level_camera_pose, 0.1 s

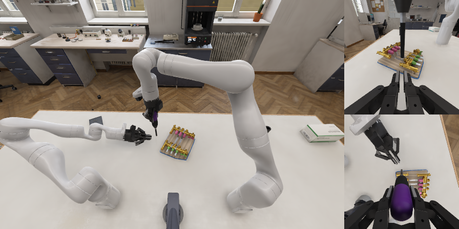R -100 532 478, -1 100 0, 48 1 87, 35. L -160 732 475, 96 28 6, 7 0 -100, 8. Camera 826, 0 73 68, 100 0 0
R475633369499600500548501587035 L460683369596528506507500400008

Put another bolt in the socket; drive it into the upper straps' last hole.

R482630371499600500548501588000 L449683371594535506506499400009
